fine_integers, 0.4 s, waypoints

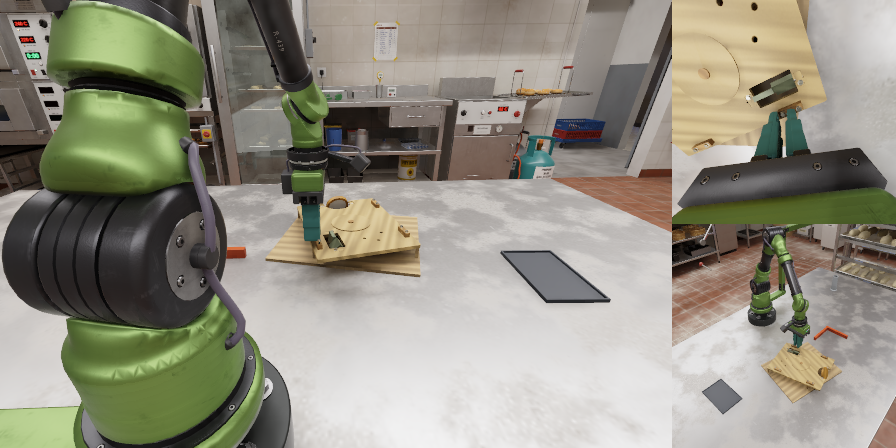R 340 -92 58, 0 0 -100, -100 3 0, 11. Camera -174 -122 314, 90 -2 -43, -3 -100 -1
33966,-9227,5782,21873,-22539,42,1133

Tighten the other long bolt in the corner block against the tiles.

33709,-9214,5778,26381,-17052,-16,1133
